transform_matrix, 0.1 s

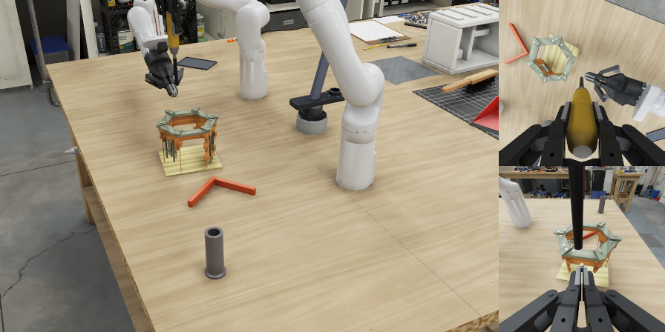R 424 -119 166, -3 91 -42, 100 4 0, 1. L 419 -84 371, 0 -1 -100, 30 -96 1, 30. Camera 864 1395 827, -36 -78 -51, -91 42 0
right matrix: -0.018 0.999 -0.034 0.424 0.418 0.038 0.908 -0.119 0.908 0.003 -0.418 0.166; gripper: 0.001
left matrix: 0.955 0.296 0.003 0.419 0.296 -0.955 -0.006 -0.084 0.001 0.007 -1.000 0.371; gripper: 0.030

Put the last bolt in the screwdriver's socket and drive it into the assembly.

right matrix: -0.015 1.000 -0.028 0.425 0.418 0.031 0.908 -0.110 0.908 0.002 -0.418 0.170; gripper: 0.000
left matrix: 0.955 0.296 0.003 0.419 0.296 -0.955 -0.007 -0.083 0.001 0.008 -1.000 0.372; gripper: 0.000
